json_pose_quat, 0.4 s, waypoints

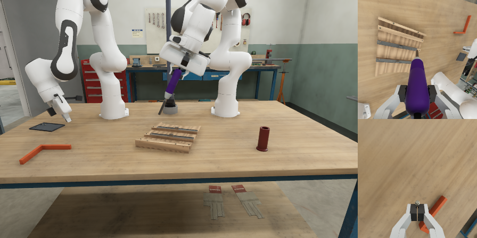R 395 -481 858, 0 37 -93, 76 61 24, 2. L 445 33 1069, 0 -42 -91, 0 -91 42, 33. Camera 1343 5 1186, -94 4 -33, 4 100 0
{"right": {"position": [0.395, -0.481, 0.858], "rotation": [0.076, -0.410, -0.893, -0.171], "gripper": 0.002}, "left": {"position": [0.445, 0.033, 1.069], "rotation": [0.216, 0.976, 0.000, 0.000], "gripper": 0.033}}

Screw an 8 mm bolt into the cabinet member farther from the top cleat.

{"right": {"position": [0.436, -0.321, 0.863], "rotation": [0.146, -0.499, -0.819, -0.244], "gripper": 0.000}, "left": {"position": [0.445, 0.034, 1.070], "rotation": [0.218, 0.976, 0.000, 0.000], "gripper": 0.000}}
